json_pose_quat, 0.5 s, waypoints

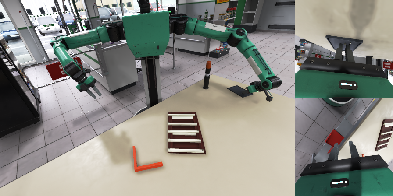R 483 -356 190, 0 41 -91, 0 91 41, 33. L 360 680 23, -70 -14 -70, 21 -98 -1, 10. Base. Camera 1260 6 643, -84 -5 -55, 1 99 -11
{"right": {"position": [0.483, -0.356, 0.190], "rotation": [0.001, 0.002, 0.978, 0.210], "gripper": 0.033}, "left": {"position": [0.360, 0.680, 0.023], "rotation": [0.035, 0.917, 0.098, -0.384], "gripper": 0.010}, "base": [0.000, 0.000, 0.000]}

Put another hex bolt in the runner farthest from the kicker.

{"right": {"rotation": [0.002, 0.002, 0.977, 0.211]}, "left": {"position": [0.360, 0.680, 0.018], "rotation": [0.035, 0.918, 0.098, -0.384]}}
